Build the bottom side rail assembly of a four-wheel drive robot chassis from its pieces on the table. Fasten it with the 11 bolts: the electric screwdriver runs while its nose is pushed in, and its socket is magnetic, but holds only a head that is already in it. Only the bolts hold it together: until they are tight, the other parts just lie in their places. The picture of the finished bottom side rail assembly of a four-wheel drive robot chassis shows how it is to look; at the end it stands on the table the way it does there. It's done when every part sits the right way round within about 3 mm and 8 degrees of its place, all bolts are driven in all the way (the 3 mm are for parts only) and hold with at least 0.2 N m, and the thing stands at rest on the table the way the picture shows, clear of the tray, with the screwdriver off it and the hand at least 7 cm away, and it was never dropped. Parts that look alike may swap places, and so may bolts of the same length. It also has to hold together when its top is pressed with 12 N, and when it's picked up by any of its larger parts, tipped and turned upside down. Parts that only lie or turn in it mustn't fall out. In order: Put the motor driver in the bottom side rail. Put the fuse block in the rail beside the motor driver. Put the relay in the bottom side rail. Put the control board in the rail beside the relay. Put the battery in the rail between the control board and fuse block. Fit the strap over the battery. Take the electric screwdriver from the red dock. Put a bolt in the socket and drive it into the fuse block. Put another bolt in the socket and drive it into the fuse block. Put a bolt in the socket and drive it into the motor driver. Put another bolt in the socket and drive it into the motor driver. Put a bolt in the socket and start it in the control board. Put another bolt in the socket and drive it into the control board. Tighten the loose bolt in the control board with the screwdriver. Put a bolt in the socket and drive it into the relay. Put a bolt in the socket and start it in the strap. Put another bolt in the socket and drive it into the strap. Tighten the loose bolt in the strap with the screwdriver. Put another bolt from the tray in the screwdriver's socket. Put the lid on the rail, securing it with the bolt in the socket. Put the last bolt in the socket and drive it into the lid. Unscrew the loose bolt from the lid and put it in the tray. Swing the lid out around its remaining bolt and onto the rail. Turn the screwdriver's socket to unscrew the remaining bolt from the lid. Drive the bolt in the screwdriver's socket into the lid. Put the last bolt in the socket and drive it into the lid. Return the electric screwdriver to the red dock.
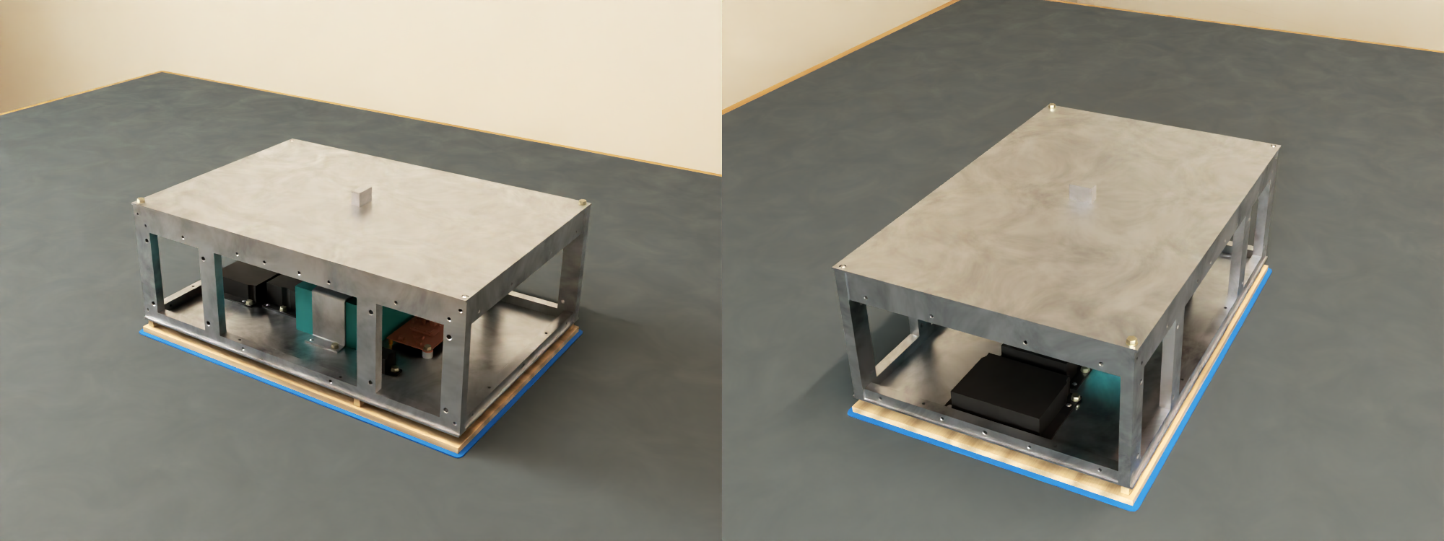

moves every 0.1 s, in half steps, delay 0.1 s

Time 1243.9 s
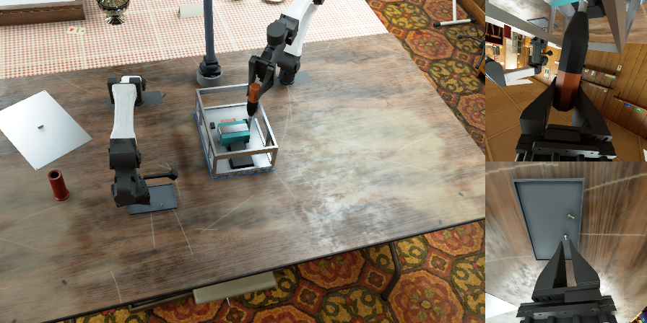C551 R454821463502600503540502409012 L534779542461530413591501459034

hold
hold
hold
R499504502500502500500
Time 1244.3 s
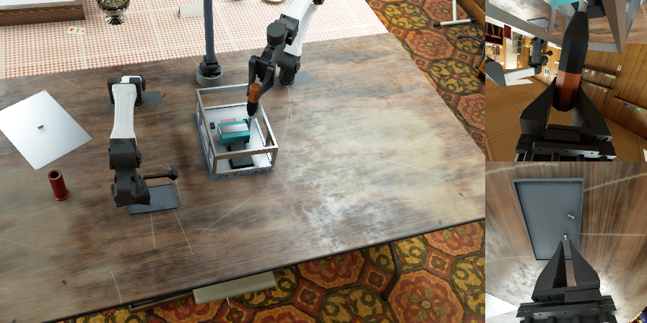C551 R454821463502600503540502409012 L534779542461530413591501459034

R497510501500506500500
R496516498500508500500
R496518498
R498514499
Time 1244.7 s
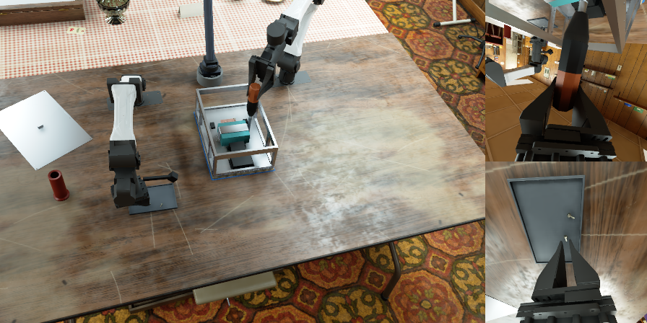C551 R454823463502600504538503407012 L534779542461530413591501459034

hold
hold
hold
hold
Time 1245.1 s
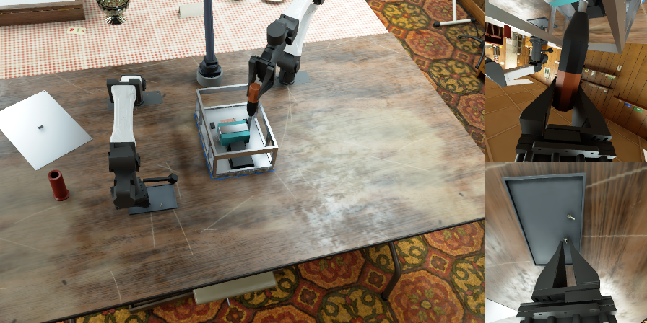C551 R453825463502600504537503407012 L534779542461530413591501459034

hold
hold
hold
R500500500498502499497
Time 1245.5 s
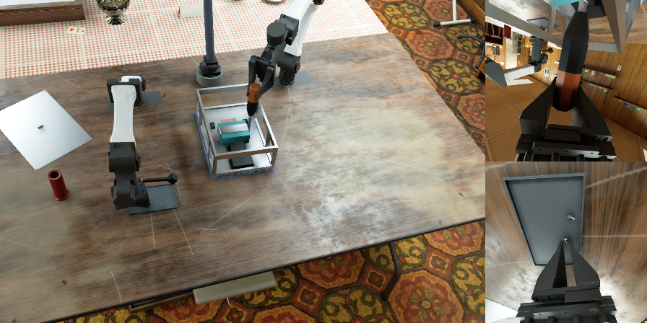C551 R453825463502600504537503407012 L534779542461530413591501459034

R500500500498502499508
R500500500500500500497
R499500502503500499497
R497500501501500498497
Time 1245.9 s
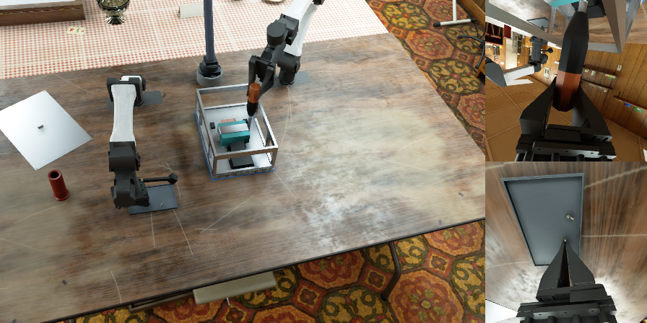C551 R453825463502600503537502407003 L534779542461530413591501459034

R500500500500500500500
hold
hold
hold
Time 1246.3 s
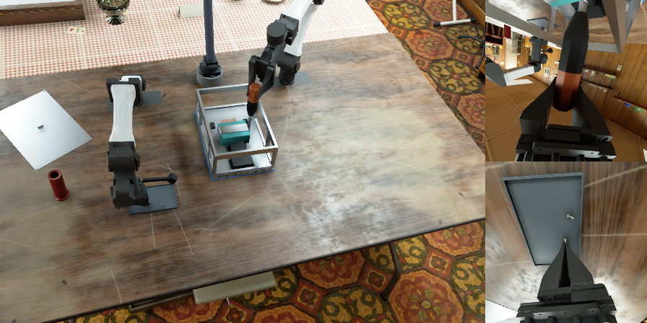C551 R453825463502600503536502407001 L534779542461530413591501459034

R497500501500500500508
hold
hold
R500502500
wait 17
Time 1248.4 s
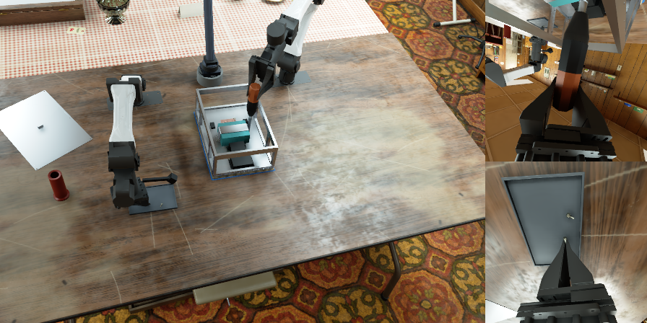C551 R453825463502600503536502407002 L534779542461530413591501459034

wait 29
L494462490
L494456490
L496446487486502506500
L496436482487502503500
L493424474490504497500
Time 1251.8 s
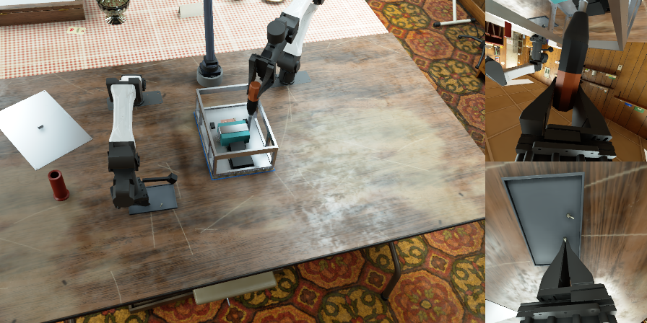C551 R453825463502600503536502407002 L534776542460530413591501459034

L488412465493506492500
L479406458494506490500
L466408452493508492500
L448420452490508497500
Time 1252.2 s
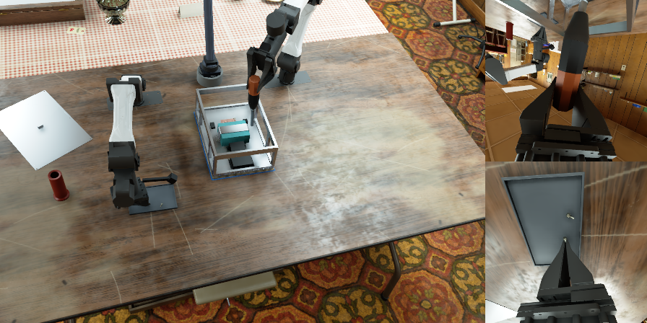C551 R453825463502600503536502407002 L533766537460536416589494456034

L427432454487508504500
L412448462486508515500
L403462471485508526500
L403480478484510528500
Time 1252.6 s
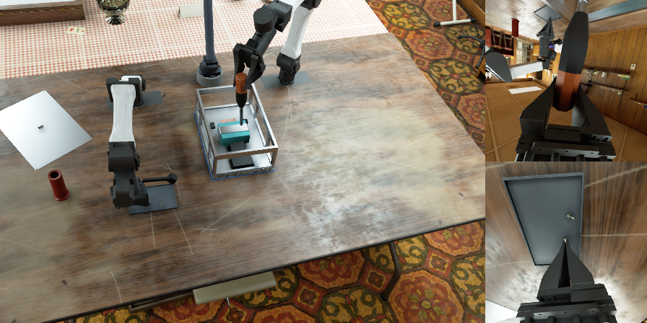C551 R453825463502600503536502407002 L522760531457536418587493451034

L412498484483510525500
L428514488
L449520490487504512500
L469516486487502507500
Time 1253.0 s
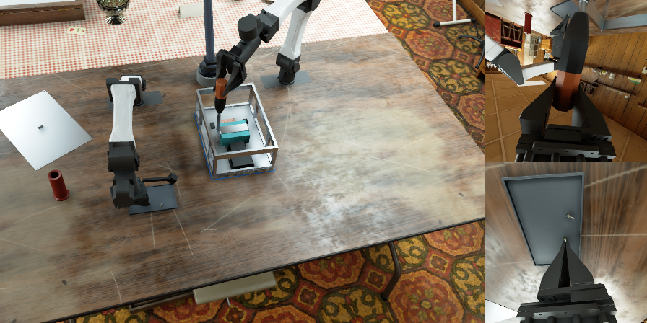C551 R453825463502600503536502407002 L506767530448530420584501446034

L484506483
L493494483487500507500
L495484484
L496476487
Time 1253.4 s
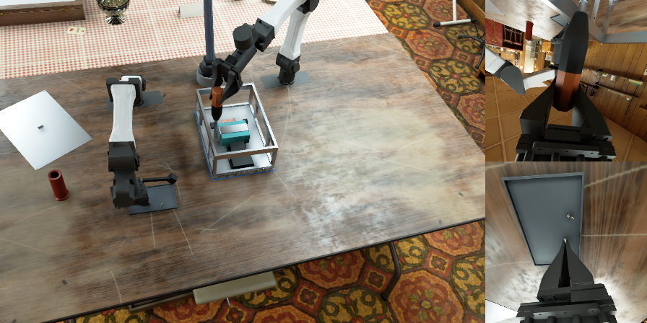C551 R453825463502600503536502407002 L505775529448531420584499445034

L493470487487500509500
hold
L493464487
hold
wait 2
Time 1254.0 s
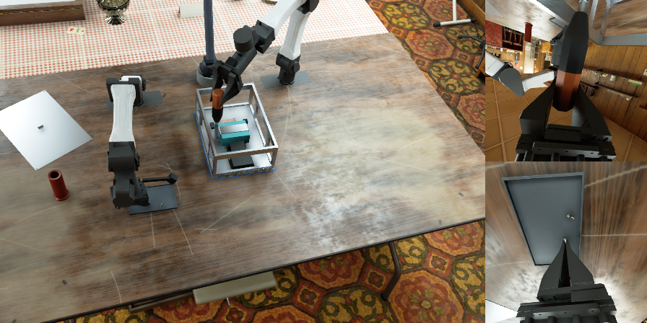C551 R453825463502600503536502407002 L505776529448531420584499445034

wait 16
L492466489
L494468490
L495470488
hold
L495464488
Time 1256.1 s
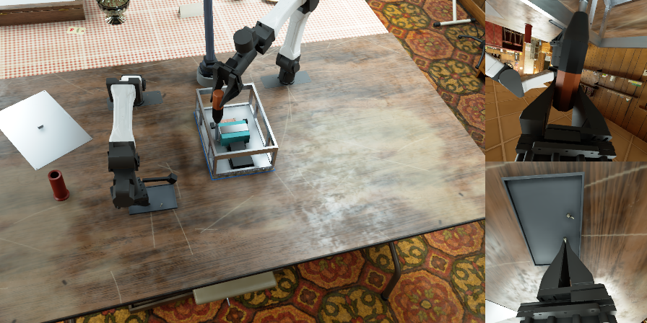C551 R453825463502600503536502407002 L505777529448532420584499445034

L496462489
L498462490
L498460490
L494464490
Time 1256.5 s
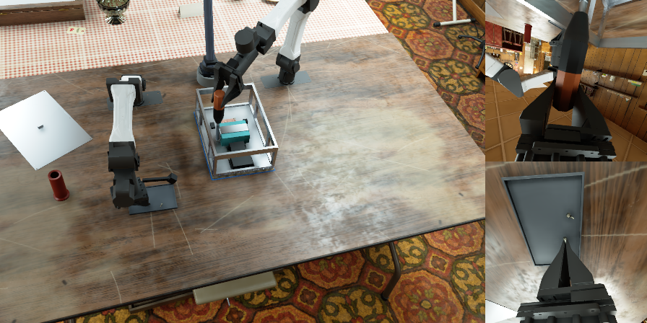C551 R453825463502600503536502407002 L506777529448532420584499445034

L492468489
hold
L492466489
L492466489
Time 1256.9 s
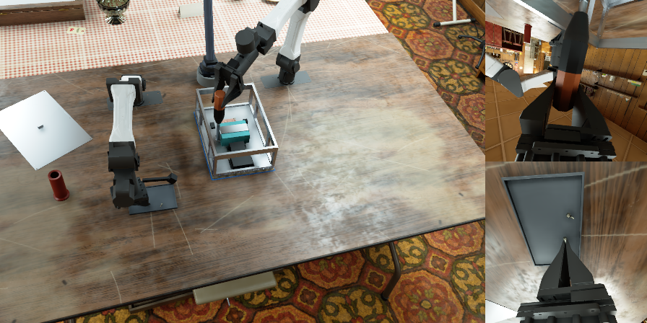C551 R453825463502600503536502407002 L506777529448531420584499445034

hold
hold
hold
hold
